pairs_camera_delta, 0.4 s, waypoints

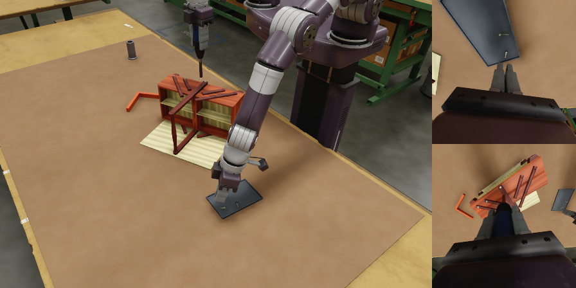R -55 -331 1124, 1 77 64, 65 48 -59, 34. L 13 149 979, -24 74 62, -1 64 -77, 7. Base. Camera 802, 0 -77 -64

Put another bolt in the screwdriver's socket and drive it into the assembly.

R: position x=+1 y=+3 z=+2 rotation rx=-0.1 ry=-0.2 rz=+0.0 grip=-34 | L: position x=+0 y=+0 z=+0 grip=+1 | base forward=+0 left=+0 turn_left=+0.0
